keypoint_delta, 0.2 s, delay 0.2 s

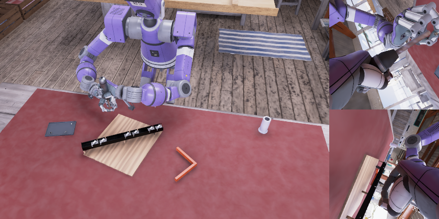R -298 1002 1009, 18 26 -95, 98 0 19, 0, tips 18 39 106, 19 51 108, 7 45 64, -10 42 57. L -353 857 986, -95 17 -25, 26 3 -97, 0, tips 36 -65 102, 20 -36 70, 5 -35 69, -10 -32 65. Base. Camera 1082, 0 70 72, 100 1 0

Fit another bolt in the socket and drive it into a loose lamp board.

R500500500t500503498i501497497m500500500r500499501 L500499500500501500500501500t498494497i501492486m500491490r500489487
